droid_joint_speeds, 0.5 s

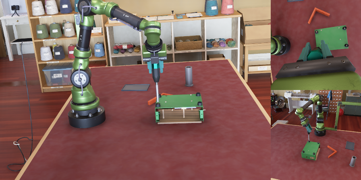R joints -6 10 -34 103 -116 -104 -94, 333 -48 243, 0 50 -87, 100 1 0, 36. Camera 380 -1506 680, -9 94 -34, 99 7 -8

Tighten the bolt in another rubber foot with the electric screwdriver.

[0.01, 0.02, 0.00, 0.03, -0.01, 0.05, -0.06, 0.73]
